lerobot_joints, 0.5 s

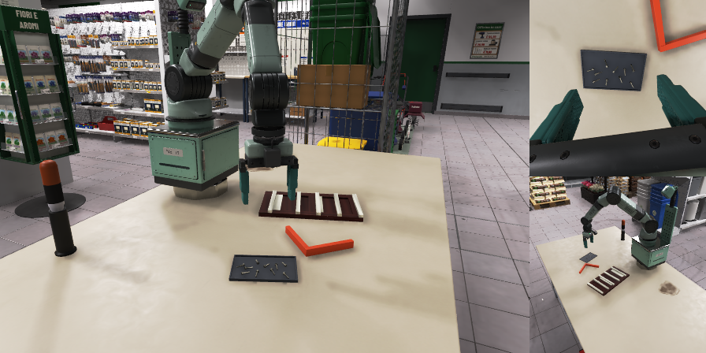R joints 20 46 -23 98 26 42 -2, 416 -330 168, 1 1 -100, 81 59 1, 94. Camera 700 -980 450, -39 86 -32, 91 41 0
{"j1.pos": 19.6, "j2.pos": 45.9, "j3.pos": -23.4, "j4.pos": 97.5, "j5.pos": 25.7, "j6.pos": 42.1, "j7.pos": -2.4, "grip.pos": 100}

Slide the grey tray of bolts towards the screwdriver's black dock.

{"j1.pos": 26.3, "j2.pos": 52.3, "j3.pos": -20.2, "j4.pos": 101.1, "j5.pos": 31.3, "j6.pos": 32.3, "j7.pos": -4.0, "grip.pos": 24}
